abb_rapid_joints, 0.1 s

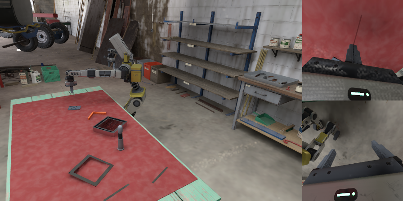R joints 135 84 -111 126 -71 107 -1, 300 -340 239, 0 0 -100, 71 -71 0, 110. L joints 95 28 -106 54 -79 82 -25, 590 241 101, 0 0 -100, -77 -64 0, 0. Torso joints 332. Base. Camera -336 2150 894, 4 -91 -40, -100 -6 3
T_ROB_R: MoveAbsJ [135.5,83.9,-110.5,125.8,-71.2,107.1,-1.3], vmax, fine, tool0;
T_ROB_R: g_MoveTo 110.0;
T_ROB_L: MoveAbsJ [95.2,27.6,-105.5,53.9,-78.6,82.2,-25.0], vmax, fine, tool0;
T_ROB_L: g_MoveTo 0.0;
Set_torso [331.7];
Set_base [0.0,0.0,0.0];

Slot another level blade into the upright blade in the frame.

T_ROB_L: MoveAbsJ [97.3,37.7,-106.3,67.6,-80.5,81.4,-25.1], vmax, fine, tool0;
Set_base [-0.1,-0.1,0.0];
